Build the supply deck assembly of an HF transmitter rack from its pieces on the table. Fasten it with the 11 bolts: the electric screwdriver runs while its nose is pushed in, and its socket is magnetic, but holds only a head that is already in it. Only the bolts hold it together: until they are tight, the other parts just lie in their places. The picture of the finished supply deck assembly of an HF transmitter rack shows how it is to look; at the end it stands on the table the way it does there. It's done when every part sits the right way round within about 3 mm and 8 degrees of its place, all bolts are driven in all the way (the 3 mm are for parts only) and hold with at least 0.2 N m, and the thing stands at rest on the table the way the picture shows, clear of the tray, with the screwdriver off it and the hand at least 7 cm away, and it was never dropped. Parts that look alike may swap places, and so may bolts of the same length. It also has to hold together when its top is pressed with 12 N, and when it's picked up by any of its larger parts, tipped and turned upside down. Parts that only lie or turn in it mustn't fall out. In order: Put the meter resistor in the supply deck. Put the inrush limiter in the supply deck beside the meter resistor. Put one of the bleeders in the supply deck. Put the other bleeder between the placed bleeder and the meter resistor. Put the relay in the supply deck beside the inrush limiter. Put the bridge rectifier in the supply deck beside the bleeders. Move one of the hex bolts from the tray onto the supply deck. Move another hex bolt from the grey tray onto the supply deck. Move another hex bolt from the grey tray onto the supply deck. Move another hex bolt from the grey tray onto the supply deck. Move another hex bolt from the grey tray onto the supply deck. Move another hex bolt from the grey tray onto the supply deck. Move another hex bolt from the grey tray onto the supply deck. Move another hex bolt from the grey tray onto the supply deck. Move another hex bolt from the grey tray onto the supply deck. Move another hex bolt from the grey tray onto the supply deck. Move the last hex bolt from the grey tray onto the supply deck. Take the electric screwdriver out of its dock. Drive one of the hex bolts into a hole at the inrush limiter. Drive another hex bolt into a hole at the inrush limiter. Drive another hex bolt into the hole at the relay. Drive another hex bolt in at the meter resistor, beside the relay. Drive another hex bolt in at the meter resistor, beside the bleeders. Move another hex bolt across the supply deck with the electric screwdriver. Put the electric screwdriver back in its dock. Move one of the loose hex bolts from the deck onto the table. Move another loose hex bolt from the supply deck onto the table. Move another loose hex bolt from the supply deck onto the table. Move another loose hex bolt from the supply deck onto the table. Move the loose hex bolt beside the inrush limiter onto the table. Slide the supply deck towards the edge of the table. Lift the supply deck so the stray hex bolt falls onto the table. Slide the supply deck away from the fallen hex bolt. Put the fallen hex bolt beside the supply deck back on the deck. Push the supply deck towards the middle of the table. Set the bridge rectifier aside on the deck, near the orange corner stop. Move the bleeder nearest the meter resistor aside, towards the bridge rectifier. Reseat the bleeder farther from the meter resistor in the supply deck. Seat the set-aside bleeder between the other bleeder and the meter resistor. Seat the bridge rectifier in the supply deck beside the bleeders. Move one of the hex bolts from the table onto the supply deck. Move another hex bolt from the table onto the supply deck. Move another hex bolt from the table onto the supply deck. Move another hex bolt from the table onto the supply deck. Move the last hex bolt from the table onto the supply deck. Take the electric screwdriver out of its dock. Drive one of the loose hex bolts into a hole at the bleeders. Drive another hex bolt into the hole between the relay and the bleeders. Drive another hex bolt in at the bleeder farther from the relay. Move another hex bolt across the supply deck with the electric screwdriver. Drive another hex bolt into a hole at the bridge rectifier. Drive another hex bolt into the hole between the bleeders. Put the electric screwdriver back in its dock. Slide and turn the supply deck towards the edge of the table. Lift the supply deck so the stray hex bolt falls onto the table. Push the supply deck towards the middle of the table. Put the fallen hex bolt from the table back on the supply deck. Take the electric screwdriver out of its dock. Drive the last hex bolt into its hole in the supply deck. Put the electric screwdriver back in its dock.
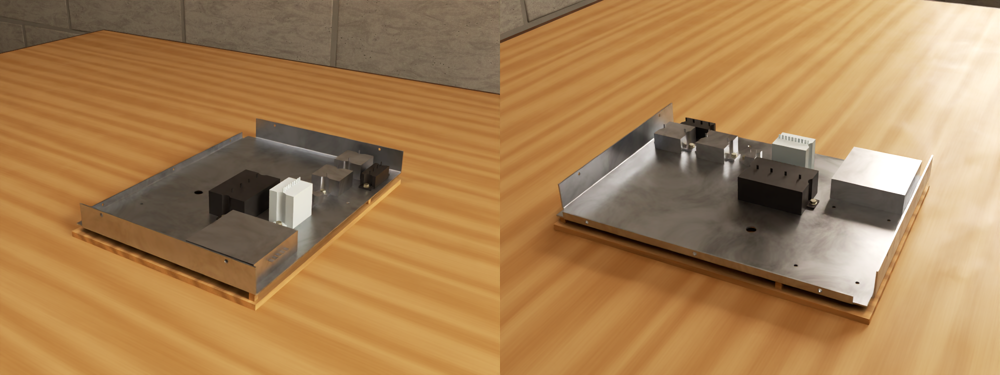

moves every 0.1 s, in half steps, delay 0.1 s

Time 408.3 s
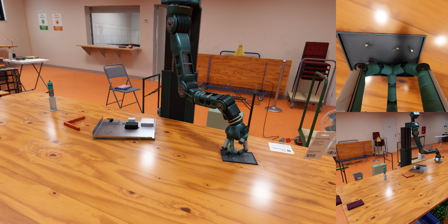C520 R582626462500600506418497557000t500492637i508504637m494504636e531566524

R500474500497500500500
R502458499494500499500
R502450499493500501500
R500446497
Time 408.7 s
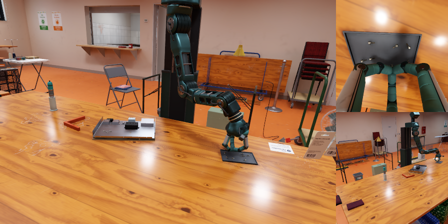C520 R582621462501600504418498558000t500492637i508504637m493504636e531567524

R499452498496502501500
R499464498496502501500
R500478503496500501500
R500488500
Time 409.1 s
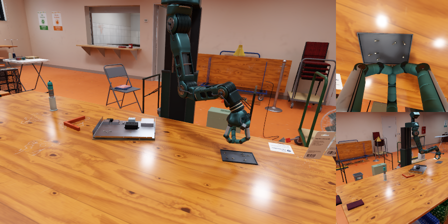C520 R582611462500600500419500558000t500493637i508504637m493504636e531567525

hold
hold
hold
hold
hold
